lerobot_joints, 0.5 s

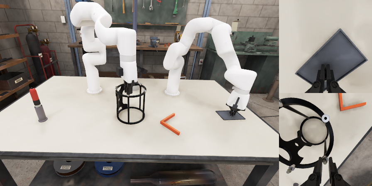R joints 26 11 13 103 -3 66 99, 479 -11 232, 0 0 -100, 87 50 1, 16. L joints -39 18 -8 131 5 31 -91, 369 669 28, 0 0 -100, -65 -76 0, 4. Camera 1145 40 559, -89 1 -46, 0 100 3
{"right_j1.pos": 25.5, "right_j2.pos": 10.8, "right_j3.pos": 12.8, "right_j4.pos": 103.4, "right_j5.pos": -2.6, "right_j6.pos": 65.8, "right_j7.pos": 99.1, "right_grip.pos": 18, "left_j1.pos": -38.9, "left_j2.pos": 18.4, "left_j3.pos": -8.5, "left_j4.pos": 131.1, "left_j5.pos": 5.0, "left_j6.pos": 30.9, "left_j7.pos": -91.3, "left_grip.pos": 5}

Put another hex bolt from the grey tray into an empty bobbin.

{"right_j1.pos": 25.6, "right_j2.pos": 10.1, "right_j3.pos": 12.9, "right_j4.pos": 101.5, "right_j5.pos": -2.4, "right_j6.pos": 68.3, "right_j7.pos": 99.1, "right_grip.pos": 15, "left_j1.pos": -38.5, "left_j2.pos": 16.1, "left_j3.pos": -8.8, "left_j4.pos": 131.1, "left_j5.pos": 4.6, "left_j6.pos": 33.3, "left_j7.pos": -90.1, "left_grip.pos": 4}
